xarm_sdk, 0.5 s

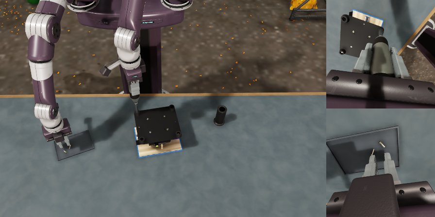R 518 -278 31, 0 0 -100, 36 -93 0, 18. L 440 21 275, -1 1 -100, -95 -30 1, 35. Base. Camera 1145 117 1101, -59 1 -81, 2 100 -1
right.set_servo_cartesian([518.3, -277.6, 31.3, -179.8, -0.1, 21.2])
right.set_gripper_position(160)
left.set_servo_cartesian([440.1, 21.1, 274.9, 179.6, 0.4, -72.3])
left.set_gripper_position(318)
base.move(0.0, 0.0, 0.0)

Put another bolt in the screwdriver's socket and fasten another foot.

left.set_servo_cartesian([440.2, 21.3, 271.9, 179.5, 0.4, -72.3])
left.set_gripper_position(234)
base.move(0.0, 0.1, 0.0)
